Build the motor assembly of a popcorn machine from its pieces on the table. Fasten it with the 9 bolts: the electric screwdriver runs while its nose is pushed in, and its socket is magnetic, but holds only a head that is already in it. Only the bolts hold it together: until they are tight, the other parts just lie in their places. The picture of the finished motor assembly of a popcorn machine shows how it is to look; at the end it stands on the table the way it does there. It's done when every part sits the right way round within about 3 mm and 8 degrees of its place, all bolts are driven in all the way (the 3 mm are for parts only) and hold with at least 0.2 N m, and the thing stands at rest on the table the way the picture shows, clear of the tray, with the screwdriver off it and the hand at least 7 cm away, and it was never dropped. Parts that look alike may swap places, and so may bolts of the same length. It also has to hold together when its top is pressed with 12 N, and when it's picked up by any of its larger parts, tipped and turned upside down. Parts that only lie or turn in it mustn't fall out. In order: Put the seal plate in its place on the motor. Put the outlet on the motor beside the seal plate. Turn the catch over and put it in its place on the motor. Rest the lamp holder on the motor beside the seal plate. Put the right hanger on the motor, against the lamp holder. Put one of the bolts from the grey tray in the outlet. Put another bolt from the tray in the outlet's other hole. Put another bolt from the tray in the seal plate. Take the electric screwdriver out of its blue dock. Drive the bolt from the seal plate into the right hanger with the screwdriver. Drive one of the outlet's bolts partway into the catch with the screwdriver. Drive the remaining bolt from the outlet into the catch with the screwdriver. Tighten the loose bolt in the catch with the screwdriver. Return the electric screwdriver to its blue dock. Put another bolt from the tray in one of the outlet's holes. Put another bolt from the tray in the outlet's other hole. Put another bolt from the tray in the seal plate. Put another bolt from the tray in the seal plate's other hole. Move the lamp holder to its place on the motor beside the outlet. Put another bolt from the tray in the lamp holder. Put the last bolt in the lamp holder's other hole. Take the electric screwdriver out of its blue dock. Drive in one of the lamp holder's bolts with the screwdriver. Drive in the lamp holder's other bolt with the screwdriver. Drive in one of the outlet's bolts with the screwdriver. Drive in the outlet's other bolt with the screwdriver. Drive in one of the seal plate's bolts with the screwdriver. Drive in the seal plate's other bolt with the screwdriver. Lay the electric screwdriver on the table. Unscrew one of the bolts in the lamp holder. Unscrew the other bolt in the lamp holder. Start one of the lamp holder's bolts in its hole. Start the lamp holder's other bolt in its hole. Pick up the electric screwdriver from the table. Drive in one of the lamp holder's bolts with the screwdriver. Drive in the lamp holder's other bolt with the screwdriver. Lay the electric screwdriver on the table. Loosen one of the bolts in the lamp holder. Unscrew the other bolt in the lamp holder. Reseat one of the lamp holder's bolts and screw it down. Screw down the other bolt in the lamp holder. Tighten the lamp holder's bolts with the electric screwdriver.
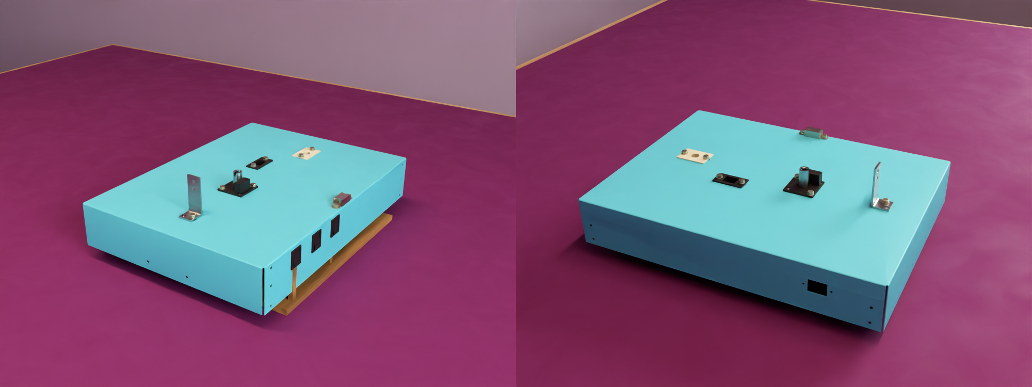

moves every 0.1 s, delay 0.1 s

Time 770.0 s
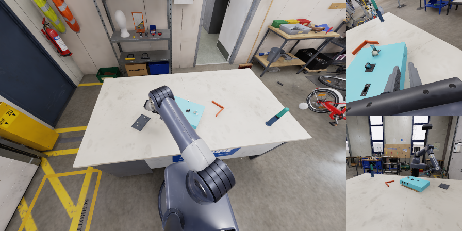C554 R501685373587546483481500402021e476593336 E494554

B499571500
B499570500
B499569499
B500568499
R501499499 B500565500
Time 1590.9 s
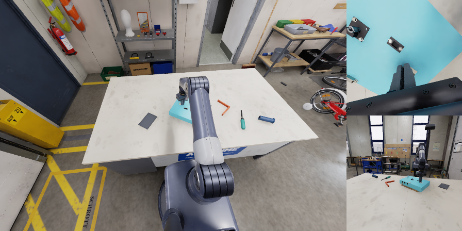C554 R515695423500600499413499452005e522589354 E494554

hold
hold
hold
hold
hold
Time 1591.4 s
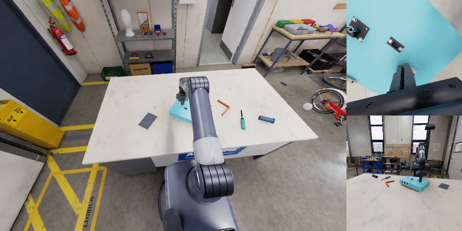C554 R515695423500600499413499452005e522589354 E494554

hold
hold
hold
hold
hold
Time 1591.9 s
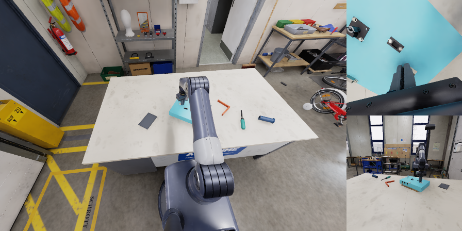C554 R515695423500600499413499452005e522589354 E494554

hold
hold
hold
hold
hold
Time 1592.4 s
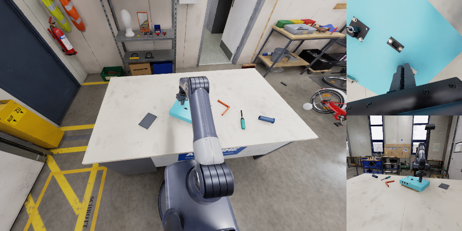C554 R515695423500600499413499452005e522589354 E494554

hold
R500500500501500500514
R500500500501500500509
hold
hold
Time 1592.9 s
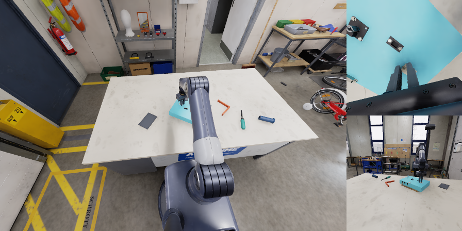C554 R515695424500600499413500451014e522589354 E494554

hold
hold
hold
hold
hold
hold
hold
hold
hold
R500499499
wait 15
R500498499500500500504
R499493500
R496488501
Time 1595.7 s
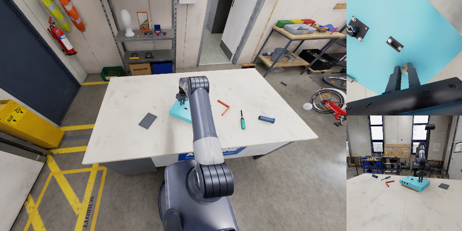C554 R515695423500600499413500452018e522588354 E494554

R490489504500499500500
R486494506
R488502505500499500500
R494507502500499501503
R497504500
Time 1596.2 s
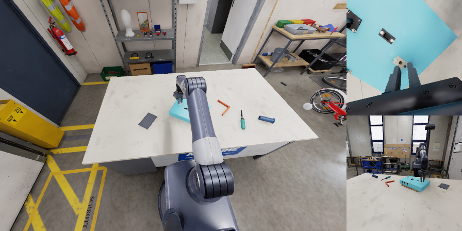C554 R509693426500600499413499450021e519591354 E494554

R500501500500500500495
hold
hold
R500499499
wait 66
R501499499501500500495
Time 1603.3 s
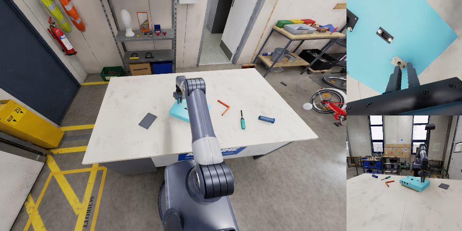C554 R509693426500600499413499450016e519591354 E494554

R501500499
R501501499500498500500
R501502500
R501502500500498500500
R501502499500498500500
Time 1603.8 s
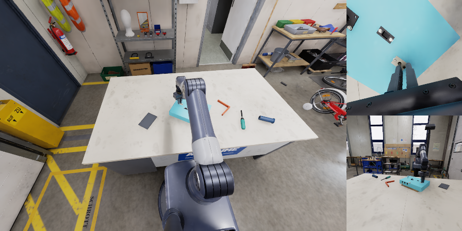C554 R509694426500600499414499448011e519592354 E494554

R501501499500498500500
R500501500
hold
R500500499
R501500498
hold
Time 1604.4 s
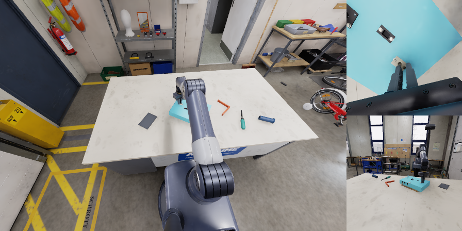C554 R509695427500600499416499446011e519593355 E494554

R501501499
R501499499
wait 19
R500498499
hold
hold
